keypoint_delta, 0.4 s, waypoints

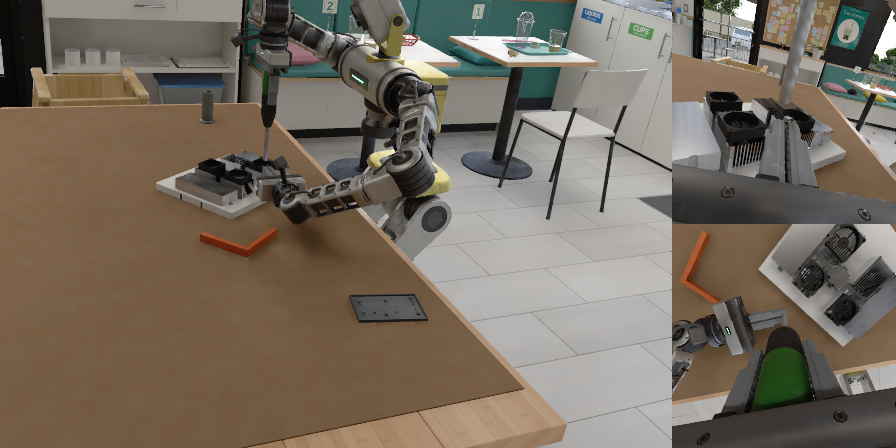R -108 516 1705, -1 100 -1, -38 0 92, 37. L -97 708 1699, -39 -1 92, 92 0 39, 2. Base. Camera 818, 5 44 90, 99 -11 0

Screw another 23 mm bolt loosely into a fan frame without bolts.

R506509501486500534514499465 L500500500504500502496500498 B500500500
